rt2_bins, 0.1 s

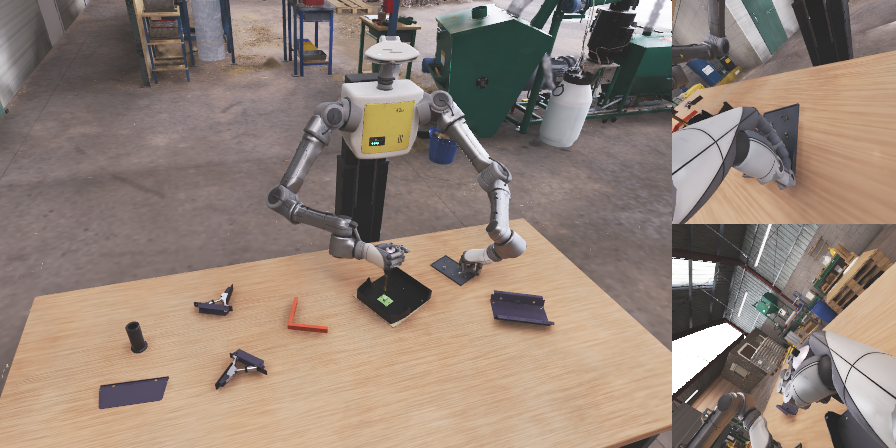R 660 -127 969, 1 100 4, 100 -1 3, 0, tips 22 61 117, 21 38 77, 6 37 76, -10 33 70. L 627 175 767, -7 5 -100, 64 77 -1, 0, tips 19 -43 121, 20 -57 122, 7 -47 70, -11 -45 62. Base. Camera 1674 -729 1892, -77 26 -58, 29 95 4

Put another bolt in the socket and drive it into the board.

0 128 128 128 128 128 128 255 128 128 128 128 128 128 128 128 128 128 128 128 128 128 128 128 128 128 255 128 127 128 128 128 128 128 128 128 128 127 127 128 128 128
